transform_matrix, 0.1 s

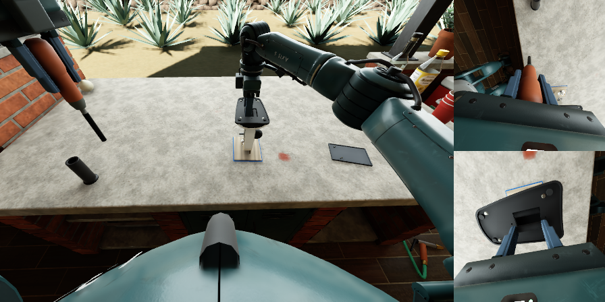R 615 -89 208, 1 0 -100, -100 4 -1, 48. L 426 289 396, 0 0 -100, 94 -35 0, 34. Base. Camera 109 -2 535, 68 -2 -73, -3 -100 0
right matrix: -0.042 -0.999 0.007 0.615 -0.999 0.042 -0.002 -0.089 0.002 -0.007 -1.000 0.208; gripper: 0.048
left matrix: 0.349 0.937 0.000 0.426 0.937 -0.349 0.001 0.289 0.001 0.000 -1.000 0.396; gripper: 0.034
base: 0.000 0.000 0.000

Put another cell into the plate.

right matrix: -0.042 -0.999 0.008 0.615 -0.999 0.041 -0.001 -0.088 0.001 -0.008 -1.000 0.208; gripper: 0.042
left matrix: 0.349 0.937 0.001 0.425 0.937 -0.349 0.001 0.289 0.001 0.000 -1.000 0.397; gripper: 0.000
